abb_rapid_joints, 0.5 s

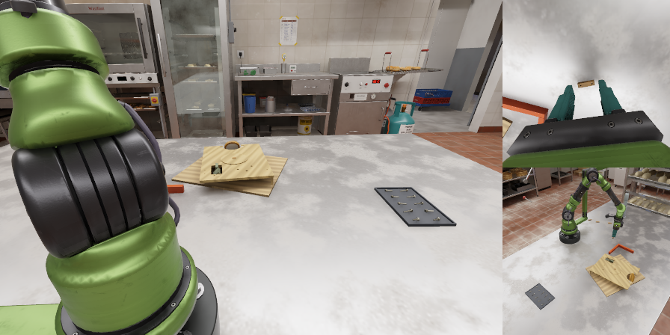R joints -40 27 2 115 -12 51 -1, 263 239 36, -9 -5 -99, -47 88 0, 46. Camera -174 -122 314, 90 -2 -43, -3 -100 -1
MoveAbsJ [-39.8,26.9,1.9,115.2,-12.5,51.0,-0.6], vmax, fine, tool0;
g_MoveTo 45.6;

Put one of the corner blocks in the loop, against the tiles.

MoveAbsJ [-41.1,23.8,1.4,120.1,-11.5,41.7,3.8], vmax, fine, tool0;
